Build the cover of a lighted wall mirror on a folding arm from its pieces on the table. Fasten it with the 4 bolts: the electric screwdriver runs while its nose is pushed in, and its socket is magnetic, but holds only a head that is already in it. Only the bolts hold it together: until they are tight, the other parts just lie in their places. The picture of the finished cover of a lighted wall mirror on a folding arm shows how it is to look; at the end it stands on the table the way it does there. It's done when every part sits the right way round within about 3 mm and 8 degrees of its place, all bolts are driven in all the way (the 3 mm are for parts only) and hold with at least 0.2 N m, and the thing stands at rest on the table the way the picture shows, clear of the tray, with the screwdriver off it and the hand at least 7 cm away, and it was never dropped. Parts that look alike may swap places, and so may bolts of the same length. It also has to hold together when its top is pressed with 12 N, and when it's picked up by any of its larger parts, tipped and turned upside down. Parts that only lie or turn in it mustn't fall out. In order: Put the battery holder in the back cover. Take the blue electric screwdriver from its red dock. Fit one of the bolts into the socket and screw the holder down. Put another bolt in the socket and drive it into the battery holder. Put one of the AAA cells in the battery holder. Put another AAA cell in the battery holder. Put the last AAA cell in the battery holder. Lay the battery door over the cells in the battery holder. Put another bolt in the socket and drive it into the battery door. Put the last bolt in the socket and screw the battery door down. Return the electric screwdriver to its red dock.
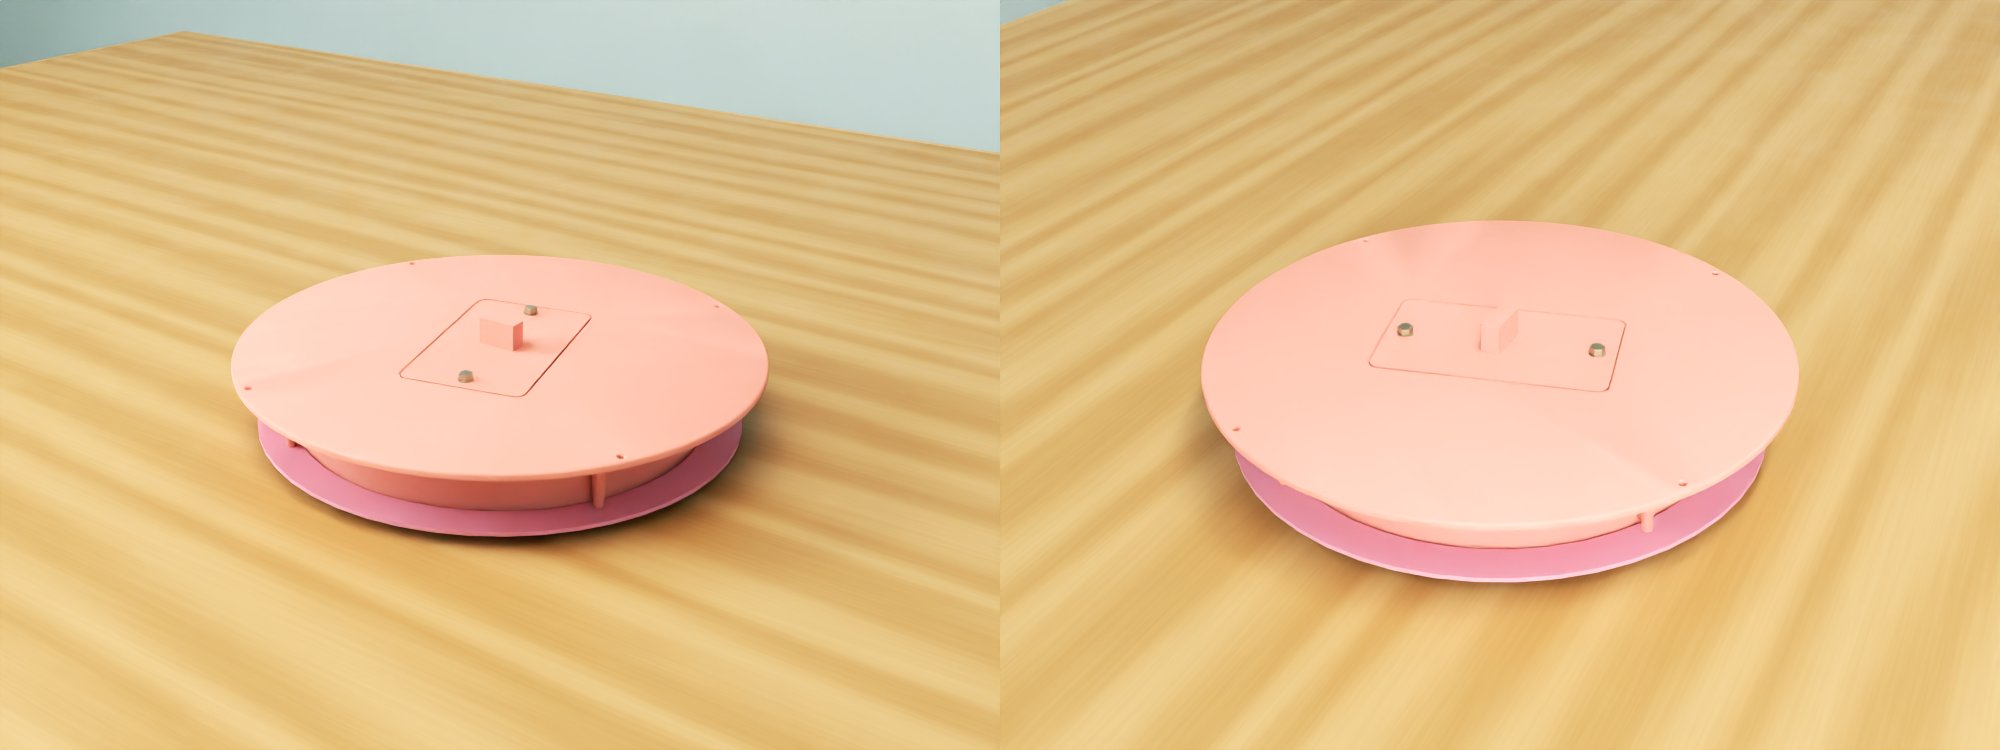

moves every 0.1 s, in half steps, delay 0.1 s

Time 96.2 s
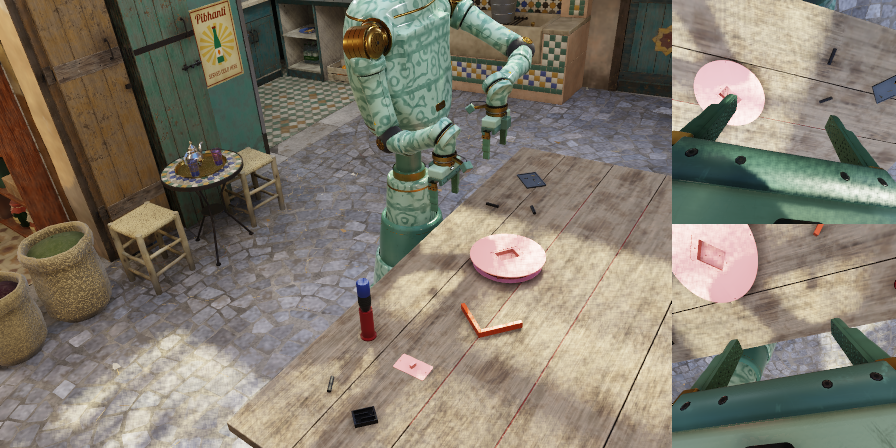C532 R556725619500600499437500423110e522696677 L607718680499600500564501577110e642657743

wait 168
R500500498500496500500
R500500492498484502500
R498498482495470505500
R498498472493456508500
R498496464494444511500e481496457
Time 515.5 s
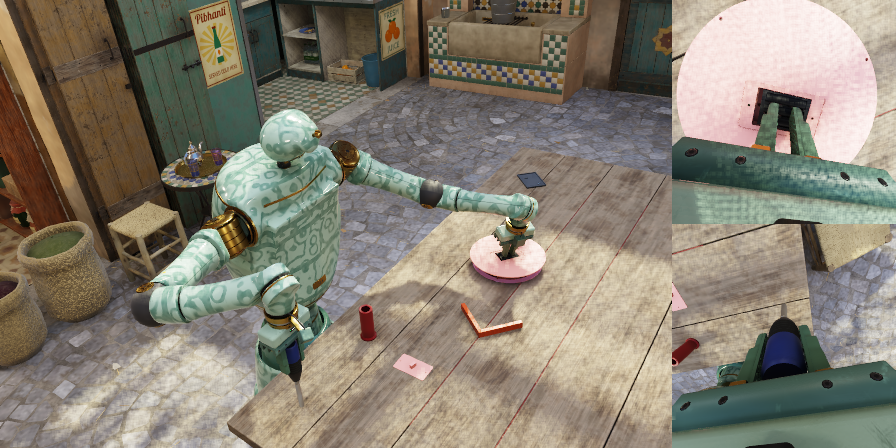C532 R450728470501600499437499422037e380688483 L609786628492596528597501524016e549735650

L501502494
L500500492
L500502492
L501504494
L499504496
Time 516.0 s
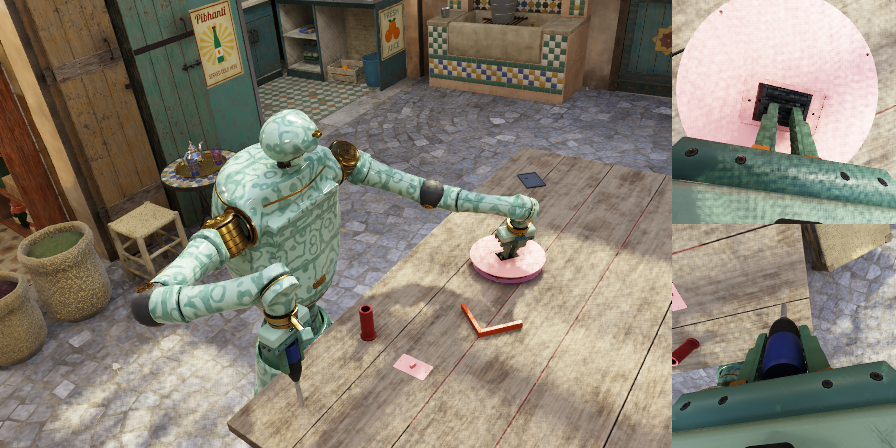C532 R450728470501600499437500422037e380688483 L609786627492596528597501524016e550734648

L500500498
L498498500
L497496505
L498494509
L498498511
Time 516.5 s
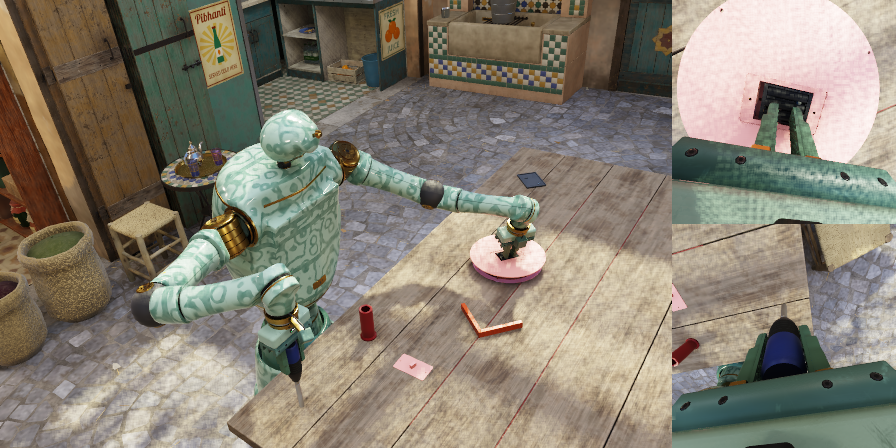C532 R450728470501600499437500422037e380688483 L609786627492596528597501524016e549735648

L500504508
L500506502
L501504496
L501502494
L500502492
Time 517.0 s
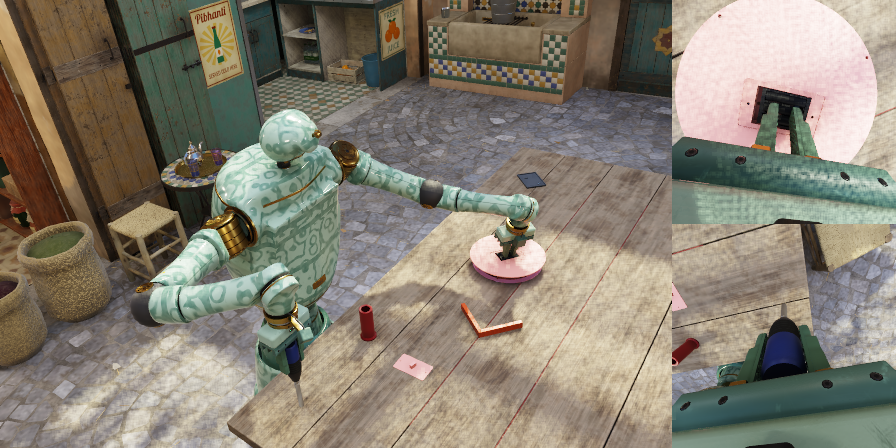C532 R450728470501600499437500422037e380688483 L609786628492596528597501524016e549735649

L500504492
L500504492
hold
L500498492496500499500
L500488490489500498500
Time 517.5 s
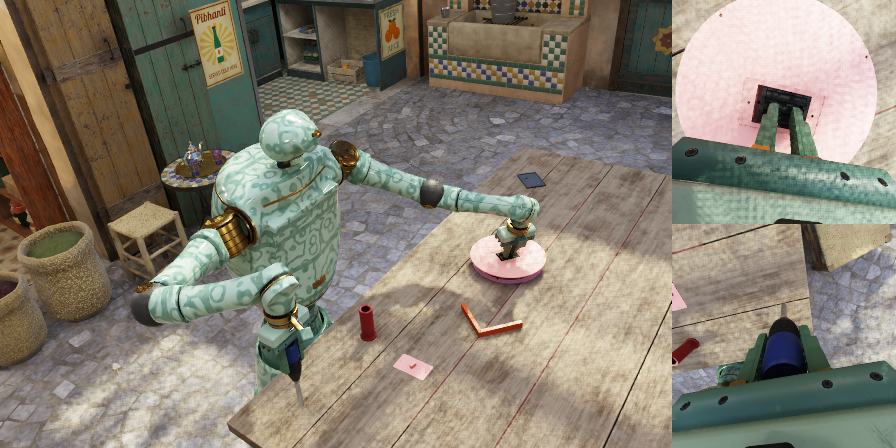C532 R450728470501600499437500422037e380688483 L609786627492595529597501524016e550734648

L502478489483500495500
L505468485472500492500
L505466483468500492500
L505466483472500494500
L503476487481500496500
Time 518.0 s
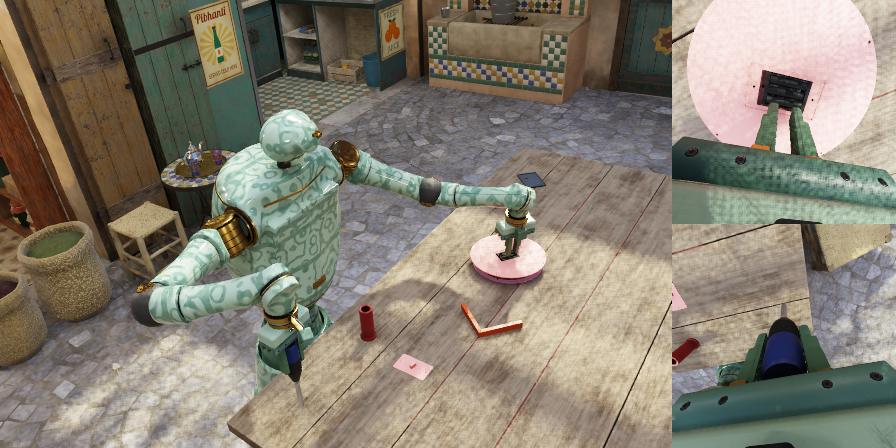C532 R450728470501600499437500422037e380688483 L610780623497599510597500524016e549736654

hold
L500496500
L500498500498500500500
hold
hold
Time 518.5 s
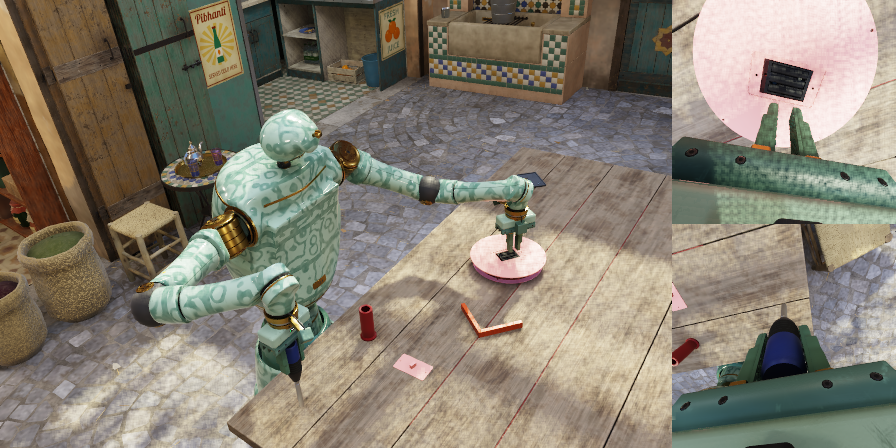C532 R450728470501600499437499422037e380688483 L611777621499600501597501524016e549736657

hold
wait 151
L492500493500502500500
L485500485500504500510
L471498469500510500500
L458498454500516500500
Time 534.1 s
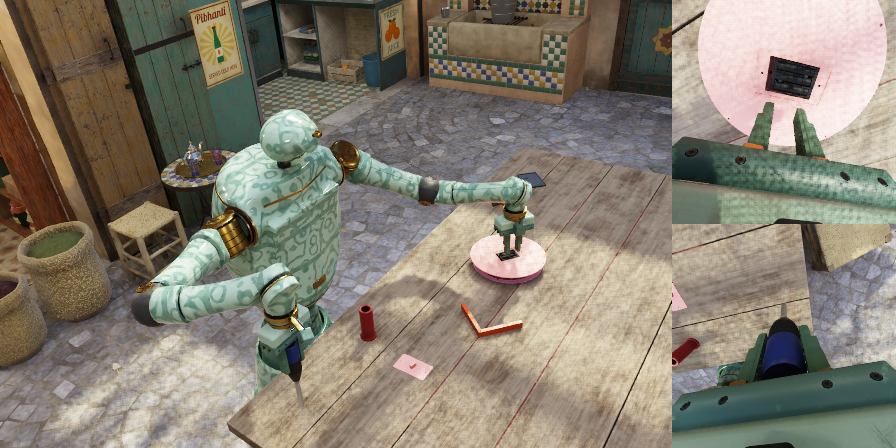C532 R450728470501600499437499422037e380688483 L608777619499600501598501521026e548736657

L444498440500520500500
L435496432500522500500e488522482
L430494431500522500500
L428494431500524502500
L430498429500524502500e503498483
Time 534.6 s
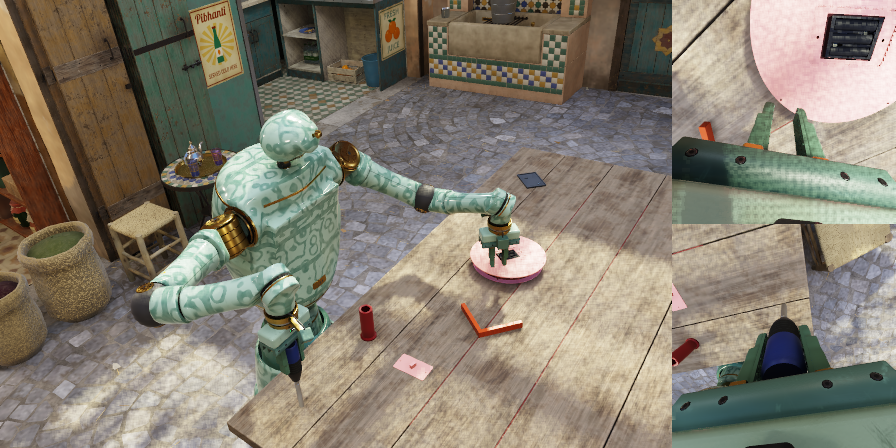C532 R450728470501600499437499422037e380688483 L592776602500600502600500502026e545741654

L429502425498524502500
L429502425498524502500
L431496425500524500500
L431496427500522500500e502492459
L428496429498522502500
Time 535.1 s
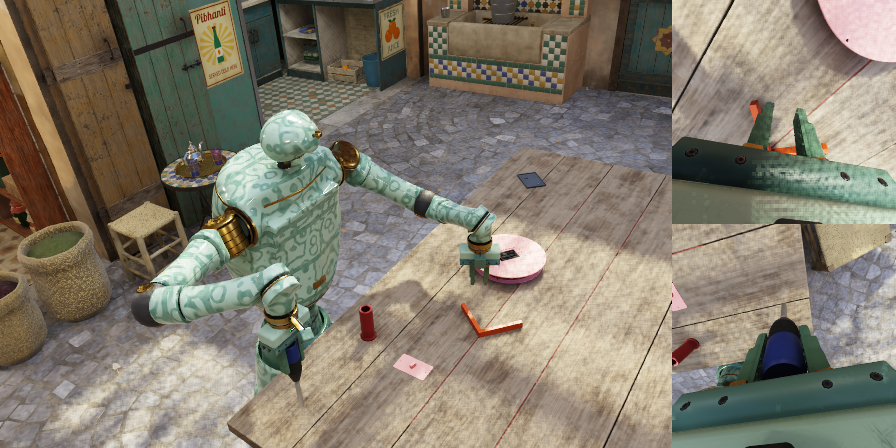C532 R450728470501600499437499422037e380688483 L573777581500600502598500479026e545742646

L428498429498524502500
L429500427500524500500
L427502425500524500500e476508436
L425502426498524500500
L426500428498524500500e481494439
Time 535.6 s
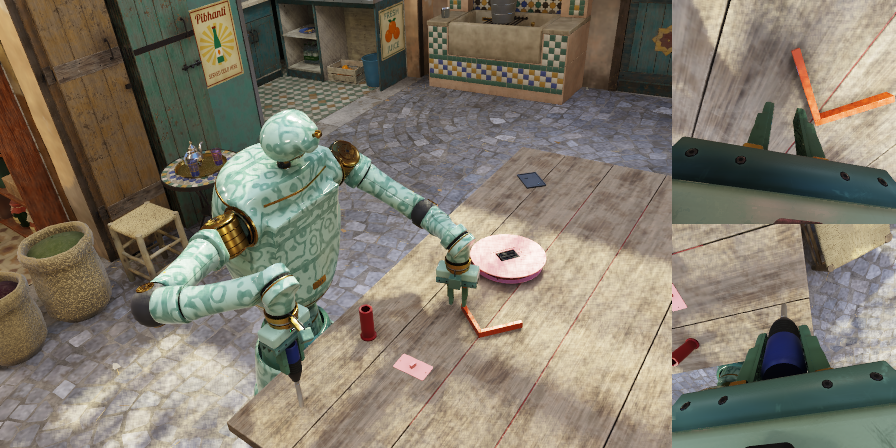C532 R450728470501600499437499422037e380688483 L554777561500600502591501458026e542742631

L428500429500524500500
L428498429500524500500
L426496430498524500500
L428500431498524500500
L431506433498522500500
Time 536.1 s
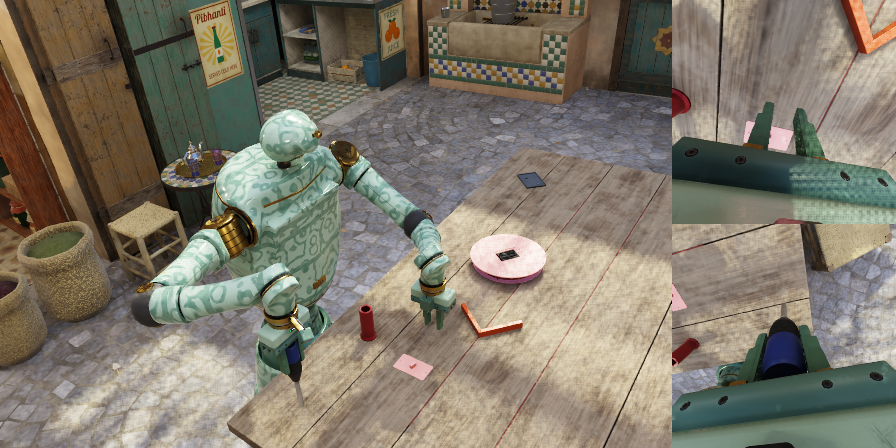C532 R450728470501600499437499422037e380688483 L534777541500600502579501439026e535740613

L431512435498522500500
L431518437498522500500
L441526443498520498500
L454532455498518498500
L471530469498512500500
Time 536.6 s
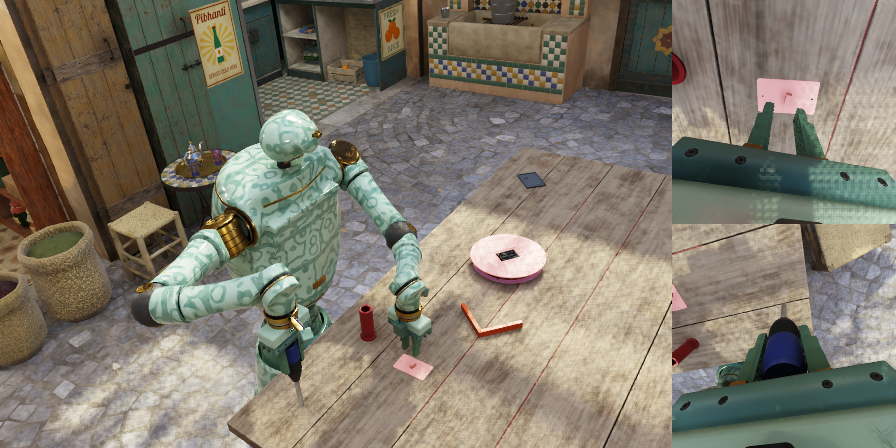C532 R450728470501600499437499422037e380688483 L517782524501600502565501424026e521738597

L486524482498506500500
L496514493
L500506498
hold
L500500502500500500500
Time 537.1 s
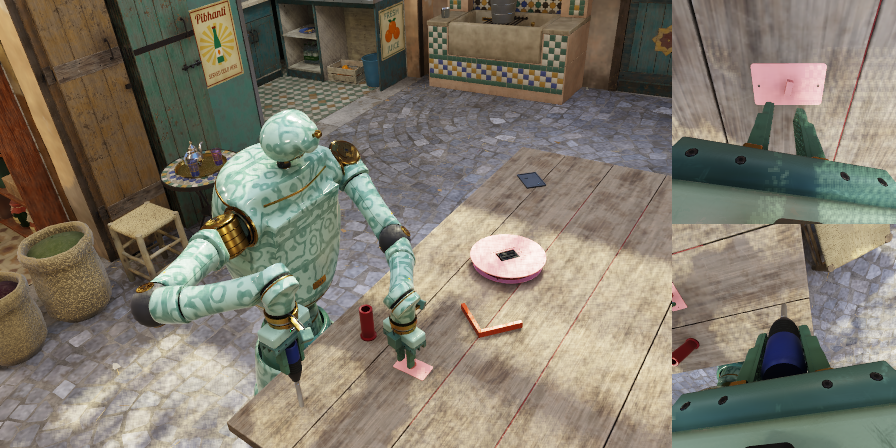C532 R450728470501600499437500422037e380688483 L514787520500600501562501421026e515737593

hold
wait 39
L502500502
L505502503
L512506508
L517510513
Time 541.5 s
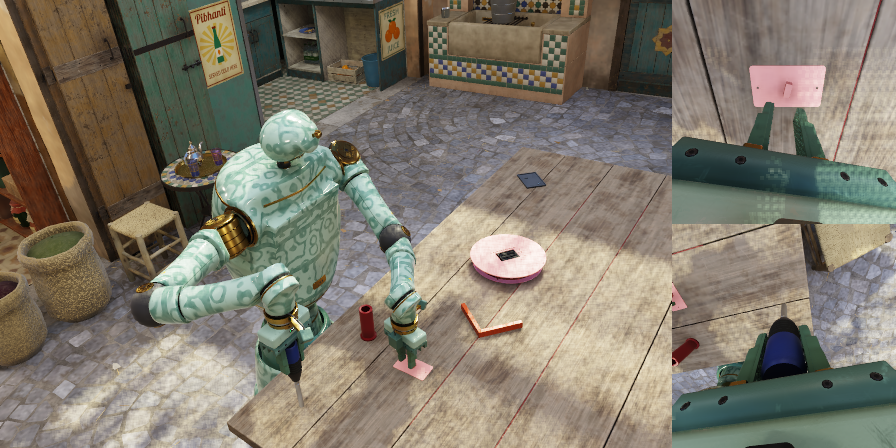C532 R450728470501600499437500422037e380688483 L515788521500600501562501421026e516737593

L517514513
L513514512
L508514509500498500500
L505514505
L503514504
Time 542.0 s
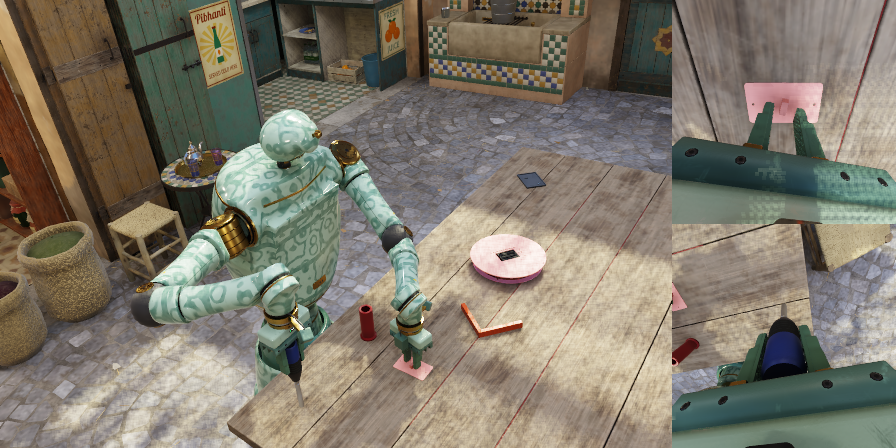C532 R450728470501600499437500422037e380688483 L518792523500600502562501422026e517740596

L500512502
L500508500
L498504502
hold
hold
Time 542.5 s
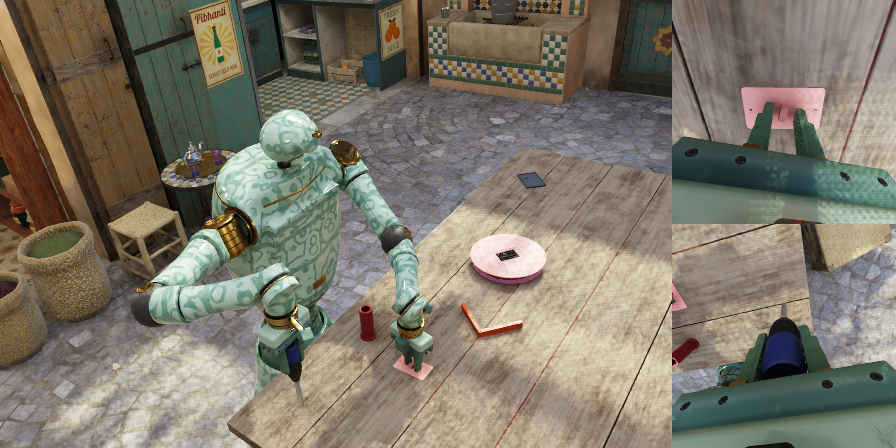C532 R450728470501600499437500422037e380688483 L518794523500600502562501422026e517740596

L500498500
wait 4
L500500502500500500474
hold
hold
L498498500
hold
hold
hold
